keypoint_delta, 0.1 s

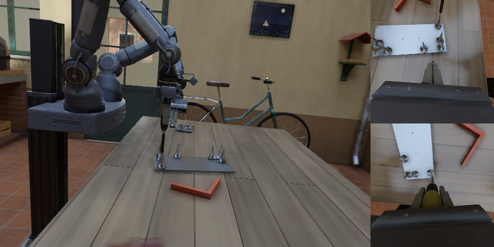R -52 217 952, -1 100 2, 15 3 -99, 35. L -30 291 1183, -2 80 -60, -100 -1 2, 2. Base. Camera 415, 2 23 97, 100 -9 0

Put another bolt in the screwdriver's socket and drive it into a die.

R503459482506494500496498568 L500501500505499500496499500
